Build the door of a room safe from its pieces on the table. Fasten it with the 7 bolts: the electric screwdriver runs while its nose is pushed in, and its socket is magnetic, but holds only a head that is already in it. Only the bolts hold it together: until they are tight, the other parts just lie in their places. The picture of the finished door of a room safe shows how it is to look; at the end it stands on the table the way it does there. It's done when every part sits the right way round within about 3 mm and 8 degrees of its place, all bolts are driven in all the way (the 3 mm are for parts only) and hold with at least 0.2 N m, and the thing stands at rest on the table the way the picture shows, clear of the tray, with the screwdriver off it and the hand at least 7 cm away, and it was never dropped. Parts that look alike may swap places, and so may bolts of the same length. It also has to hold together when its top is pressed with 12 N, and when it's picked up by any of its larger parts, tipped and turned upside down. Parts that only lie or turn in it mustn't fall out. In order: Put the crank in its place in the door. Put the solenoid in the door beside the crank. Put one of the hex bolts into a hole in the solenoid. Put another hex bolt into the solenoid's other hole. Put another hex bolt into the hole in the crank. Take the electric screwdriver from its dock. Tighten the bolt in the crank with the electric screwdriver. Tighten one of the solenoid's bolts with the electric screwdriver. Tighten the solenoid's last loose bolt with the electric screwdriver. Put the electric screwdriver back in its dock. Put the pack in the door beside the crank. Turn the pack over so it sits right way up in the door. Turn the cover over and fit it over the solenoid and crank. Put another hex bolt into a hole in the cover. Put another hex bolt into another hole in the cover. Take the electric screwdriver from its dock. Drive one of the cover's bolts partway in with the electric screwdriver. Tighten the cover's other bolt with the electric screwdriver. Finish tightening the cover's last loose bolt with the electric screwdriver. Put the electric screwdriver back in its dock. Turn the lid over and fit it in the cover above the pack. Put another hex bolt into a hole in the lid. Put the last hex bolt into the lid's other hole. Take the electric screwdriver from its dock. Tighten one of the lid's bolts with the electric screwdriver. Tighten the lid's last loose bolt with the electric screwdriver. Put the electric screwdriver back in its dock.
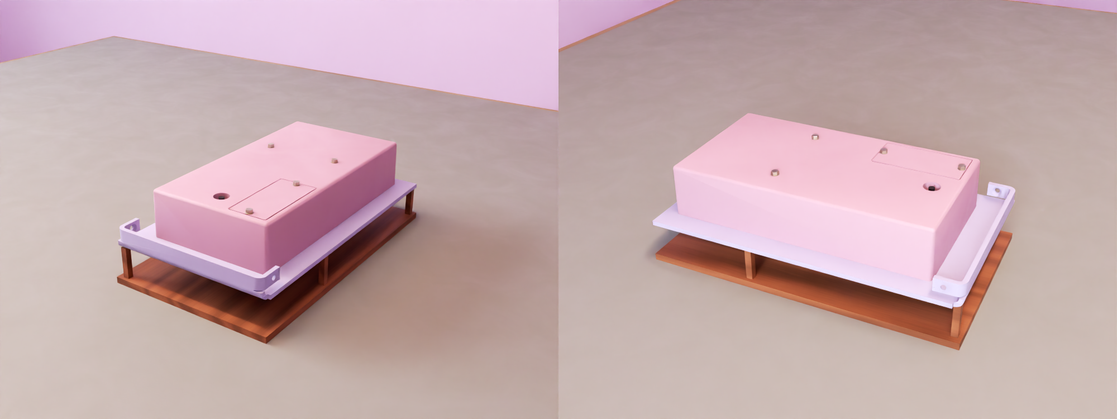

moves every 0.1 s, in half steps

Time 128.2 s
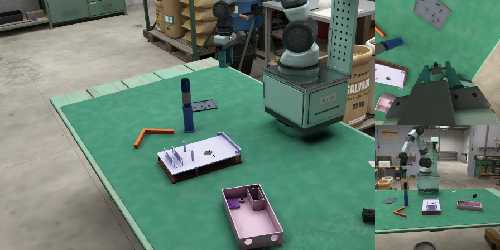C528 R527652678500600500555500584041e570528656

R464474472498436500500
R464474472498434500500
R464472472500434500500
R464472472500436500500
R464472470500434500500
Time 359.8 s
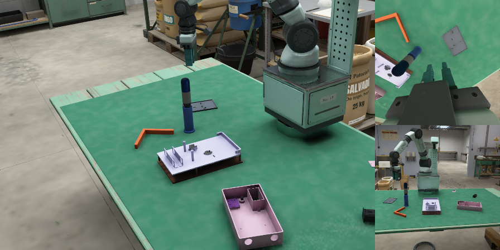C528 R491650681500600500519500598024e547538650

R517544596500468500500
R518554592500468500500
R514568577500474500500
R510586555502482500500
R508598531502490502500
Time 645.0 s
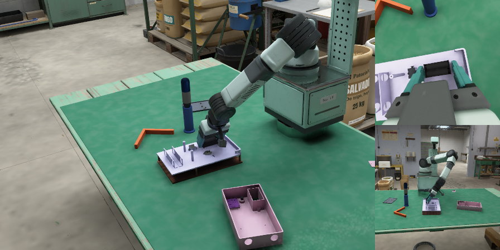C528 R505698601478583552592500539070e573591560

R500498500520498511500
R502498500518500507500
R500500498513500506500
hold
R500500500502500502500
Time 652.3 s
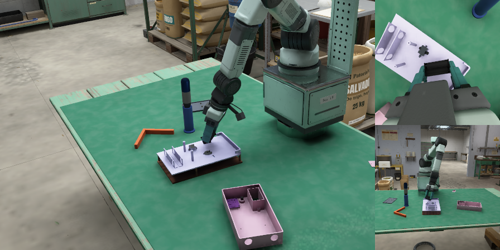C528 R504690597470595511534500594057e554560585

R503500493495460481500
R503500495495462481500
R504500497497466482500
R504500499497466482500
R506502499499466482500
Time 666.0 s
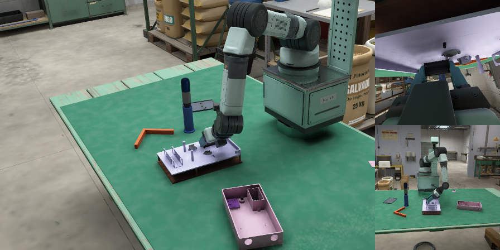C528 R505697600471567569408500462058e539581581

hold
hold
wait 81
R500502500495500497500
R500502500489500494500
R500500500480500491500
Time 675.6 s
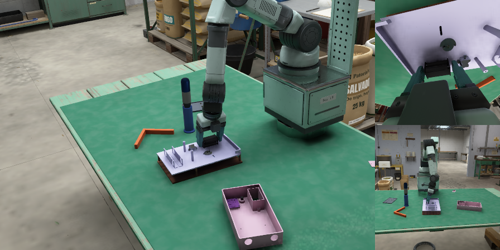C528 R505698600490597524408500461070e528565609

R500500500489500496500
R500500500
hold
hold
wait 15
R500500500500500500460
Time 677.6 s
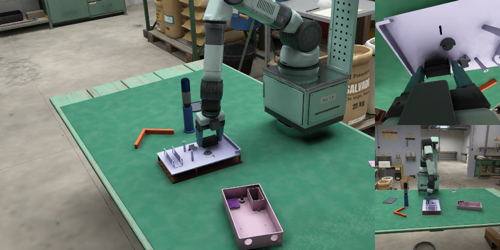C528 R505698600492598519408500461070e527564612

R500500500500500500460
R500500500500500500460
R500500500500500500490
R500500500500500500490
R500500500500500500490
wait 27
R500492500500504500500
R500482500500508500500
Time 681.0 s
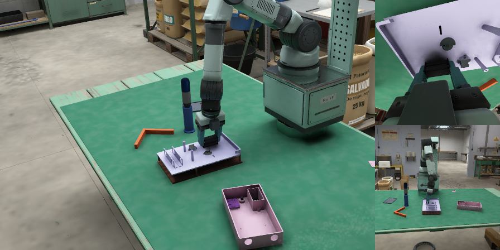C528 R505697600492598519408500462057e527564612

R502484502500516500500
R502492502500526500500
R502498500500532500500
R502500500500536500500
R500500500500538500500
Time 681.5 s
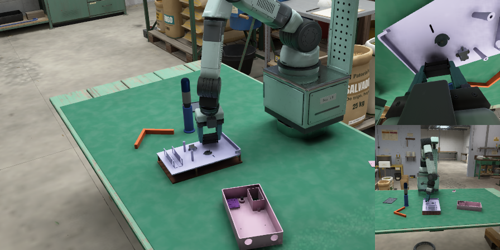C528 R505695600497598520401500485057e527563614

R500498502500538500500
R502498502500536498500
R500500502500536500500
R500500502500538500500
R502500502500538500500
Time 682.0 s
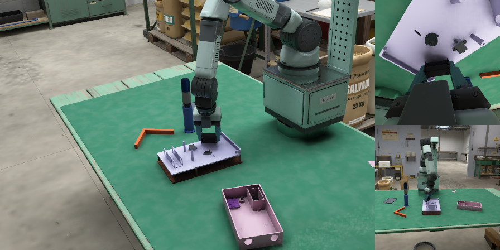C528 R505695601504598520402500520057e526564615

R502500500500538500500
R502500500500536500500
R502500500500536500500
R502500500500536500500
R500500500500538500500
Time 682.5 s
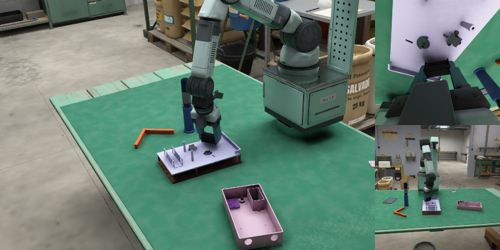C528 R506695601511598518415500553057e525564616

R500498500500538500500
R500498500500538500500
R500500500500536500500
R502500500500536498500
R502500500500538500500
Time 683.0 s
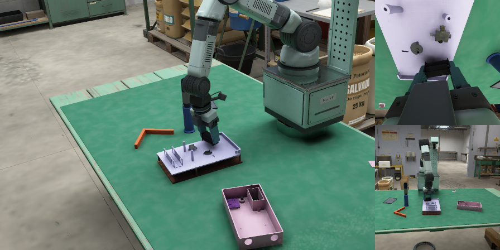C528 R506695601517598513438500579057e524565618

R500500500500538500500
R500500500500538500500
R500500500500536500500
R502498500500536500500
R500498500500538500500
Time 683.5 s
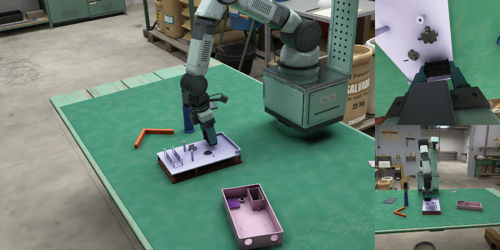C528 R506695600520598506469500595057e524564619

R500500500500538500500
R500500500500538500500
R500500498498536500500
R500500498498536500500
R500500500500538500500
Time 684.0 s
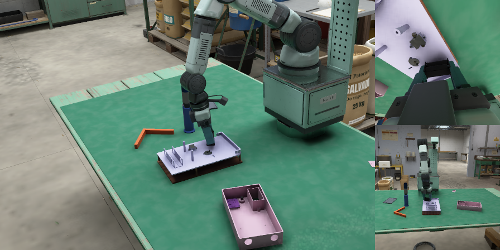C528 R506695600521598499504501600057e523564621

R498500500500538500500
R498500500500536500500
R500500500500536500500
R500500498500536500500
R500500498500538500500
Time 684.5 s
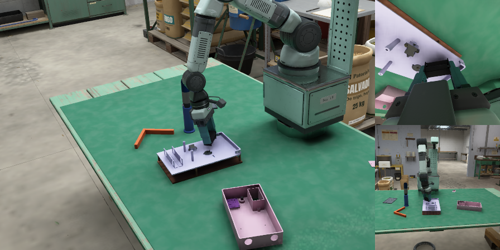C528 R506695600519598492538500592057e524563622

R500500498500538500500
R498498498500536500500
R498498498500538500500
R498500500500538500500
R498500500500536500500
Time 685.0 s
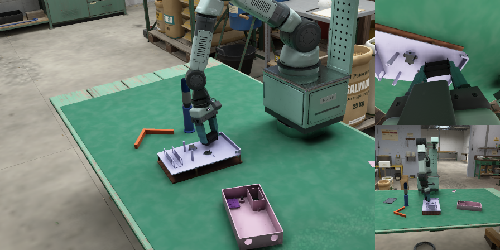C528 R506695600515598486568500573057e524562624

R498498500500536500500
R498498500500536500500
R498500500498532500500
R498500500498528500500
R498500498500524500500
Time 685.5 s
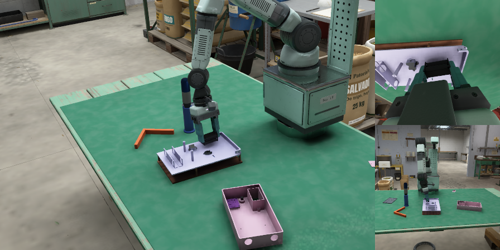C528 R505695600510598481586501551057e524561626

R500502498500520500500
R500508500500512500500
R500514500500506500500
R500512500500504500500
hold
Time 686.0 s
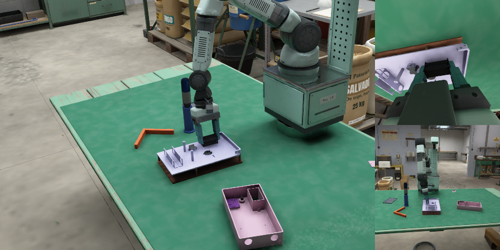C528 R505697600508598480592501539057e523562626

hold
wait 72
R500502500
hold
R500502500
R500502500
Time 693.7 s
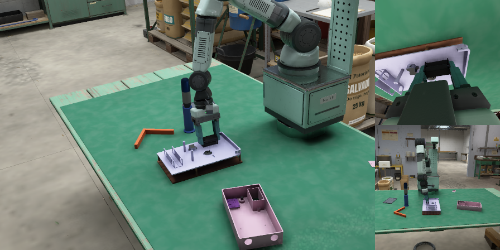C528 R505697600508598480592501539057e523563626

R500502500
R500502500
R500502500
R500504500
hold
hold
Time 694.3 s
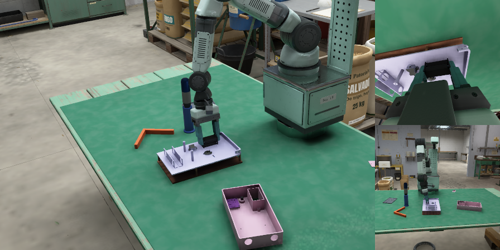C528 R505698600508598480592500539057e523563626

R500502500
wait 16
R500502500500500500514
R500502500500500500513
hold
hold
hold
hold
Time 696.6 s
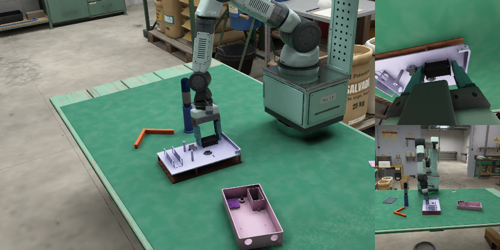C528 R505698600508598480592500539070e522563626

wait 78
R500500500502500502500
R500500500509500503500
R500500500515500505500
R500502502522500510500
R500502502529500513500
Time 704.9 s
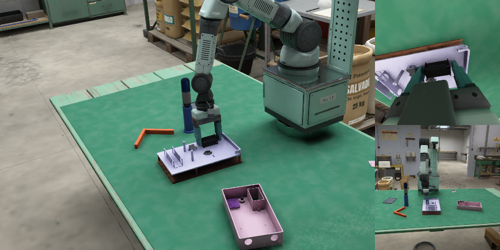C528 R505698600504599491592500538070e527562615

R498500500533500512500
R498498500535500514500
R498498502535500514500
R498498500535500514500
R498500500535500514500
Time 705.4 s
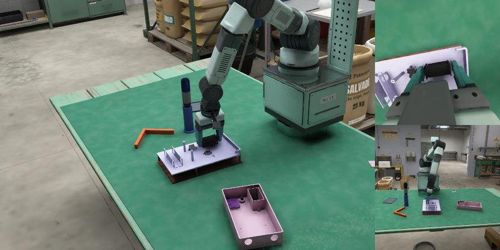C528 R505698600492597521592500538070e547568583

R500500500533500516500
R500498502533500516500
R500498502533500514500
R500500500533500512500
R500500500528500511500
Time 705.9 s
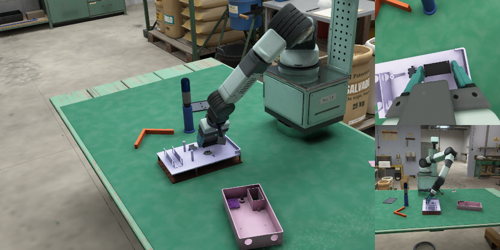C528 R505698600480585549592500538070e570586562

R498498500522500510500
R498498500518500507500
R500500500513500506500
R500500500509498505500
hold
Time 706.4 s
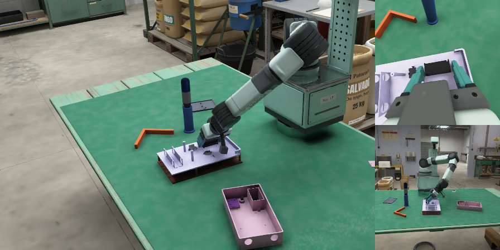C528 R505697600474575561592500539070e579598557

R500500500502500500500
hold
hold
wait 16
R500500500500500500460
R500500500500500500460
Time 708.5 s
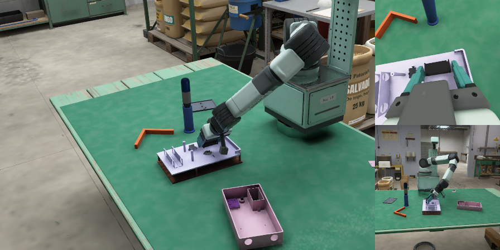C528 R505697600474574562592500539063e579598557

R500500500500500500460
R500500500500500500460
R500500500500500500490
R500500500500500500490
R500500500500500500490
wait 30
R500486500
R502468502498498500500
R502464500496490499500
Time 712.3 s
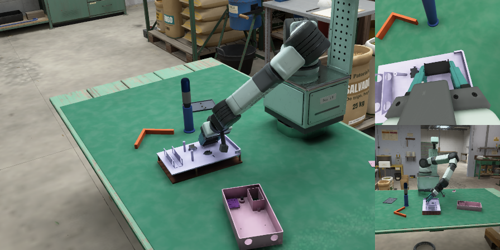C528 R505694600474575561592500539057e580595557

R498472498491480495500
R497486494488470492500
R497496492486464490500
R499500492484460489500
R499500494483458487500
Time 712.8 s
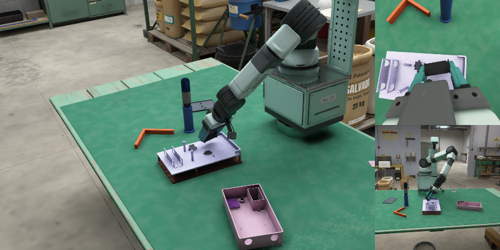C528 R504691599466582546580500560057e576579563

R499500492483456485500
R501500492485456482500
R503498491487458482500
R503498491489458482500
R503500493490458479500
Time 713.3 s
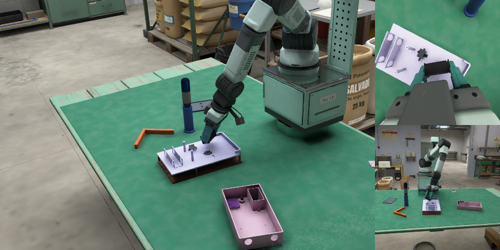C528 R504690597466592517546500589057e559562580

R503500495492460479500
R501498496493462481500
R501498496495464483500
R504500497497466482500
R504502497497466482500
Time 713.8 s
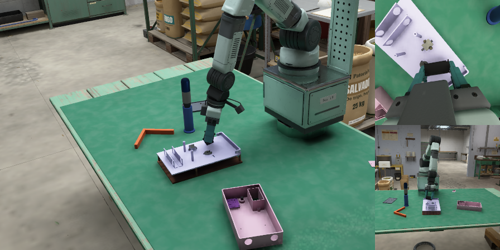C528 R505690596479598503512500599057e543556599

R504502499499466482500
R504500499501468484500
R506500499501468484500
R506500499501466484500
R504500501503464481500
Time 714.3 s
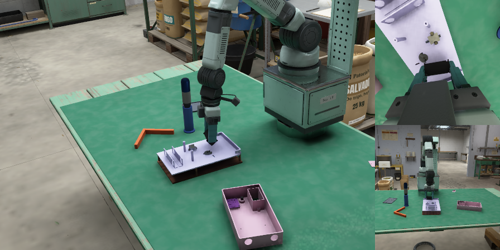C528 R506690596495600499480500598057e533556614

R504500501505464481500
R505500503507462481500
R505500503509460482500
R505500503511458482500
R504500501511460484500
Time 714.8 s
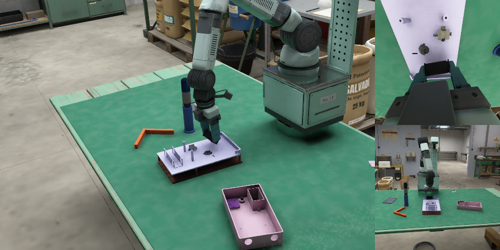C528 R507690596511599507446500584057e526560621

R503500504513460483500
R501498506513458483500
R501498506516458485500
R501498506518458487500
R501498504518456489500
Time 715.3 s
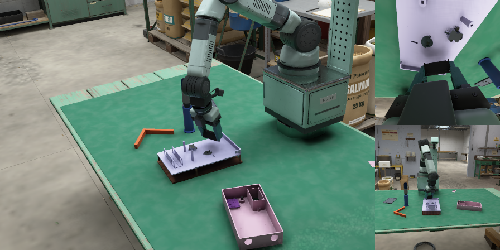C528 R508690598519594527418500557057e523566617

R499500504519456491500
R499500506521454490500
R497500507523456492500
R497500507524454496500
R497500505524452498500
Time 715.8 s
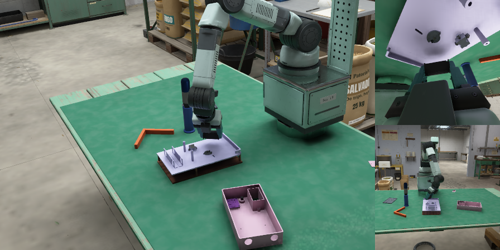C528 R507690599510586551402500519057e525571607

R495500505524452498500
R493500505524454500500
R493500505523456502500e520512462
R493500505519460505500
R494502501515468503500
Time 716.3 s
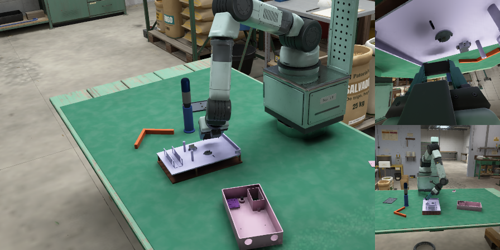C528 R506690601484573567403500477057e530575595

R496504499513474504500
R496514501511480502500
R498524500507486503500
R498526500
R500524498
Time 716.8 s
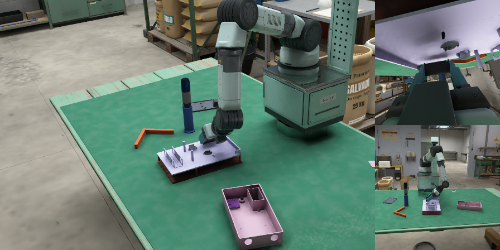C528 R505695601472567569408500462057e533580589

R500516498500498500500
hold
hold
hold
hold
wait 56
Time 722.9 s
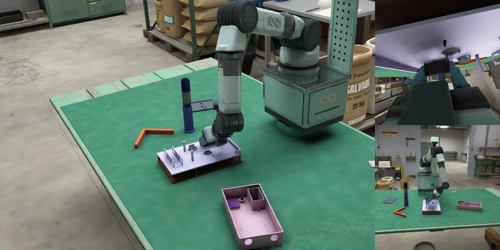C528 R505697600471567568408500461057e533581588

R500502502504500501500
R498502502507500505500
hold
R500500500
hold
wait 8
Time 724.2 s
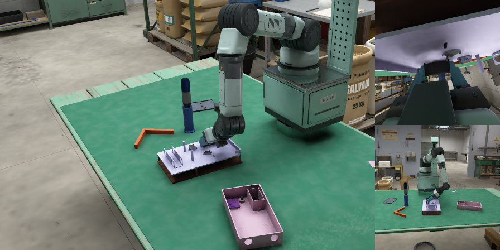C528 R505697601470564570408499461057e533583586

R498500498
hold
hold
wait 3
Re509500492
hold
